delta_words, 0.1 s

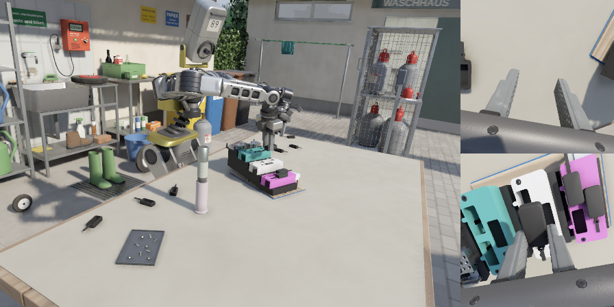R 176 363 1196, 9 98 17, 52 10 -85, 25. L 278 401 1554, -12 92 -39, -61 -37 -70, 45. Base. Camera 526, 2 32 95, 100 -7 0

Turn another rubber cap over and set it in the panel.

R right 4 down 19 near 9 tipnear 8 ccw 3 tipleft 4 close 25 L right 19 down 27 away 39 tipaway 12 ccw 1 tipright 3 B500500500
